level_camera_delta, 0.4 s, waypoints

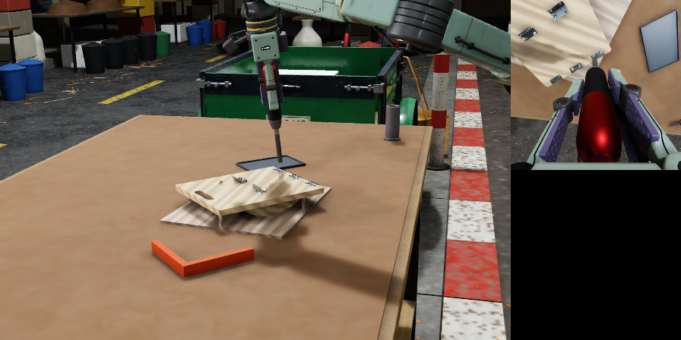R 31 273 1480, 13 98 13, -4 -13 99, 29. Base. Camera 483, -1 28 96, 100 2 0

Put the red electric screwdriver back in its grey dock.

R518483516486500513485 B500500500
